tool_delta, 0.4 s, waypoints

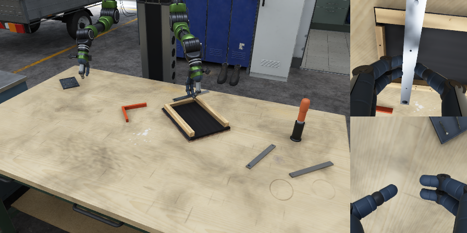R -523 672 1502, -11 99 -9, -4 8 100, 32, tips 0 -25 129, 12 24 131, -12 24 131. L 84 660 1264, -10 99 0, 43 4 -90, 14, tips 0 16 144, 12 -15 145, -12 -15 146. Base. Camera 764, 0 53 85, 100 0 0

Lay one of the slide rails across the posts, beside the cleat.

R500500500500500500501t500500500i500500499m500500500 L487488536499496500486t500482492i500515493m500516493 B500500500
